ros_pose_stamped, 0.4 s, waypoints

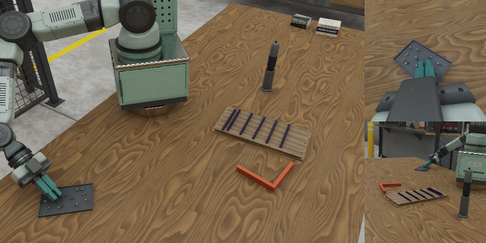R 398 -349 22, 59 55 -59, 68 -74 0, 6. Camera 1068 -148 809, -74 19 -65, 24 97 1
pose: {position: {x: 0.3976, y: -0.3487, z: 0.0223}, orientation: {x: -0.831, y: -0.323, z: -0.422, w: 0.165}}
gripper: {position: 0.0062}

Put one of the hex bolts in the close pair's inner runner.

pose: {position: {x: 0.4024, y: -0.3284, z: 0.0397}, orientation: {x: -0.841, y: -0.310, z: -0.408, w: 0.172}}
gripper: {position: 0.0000}
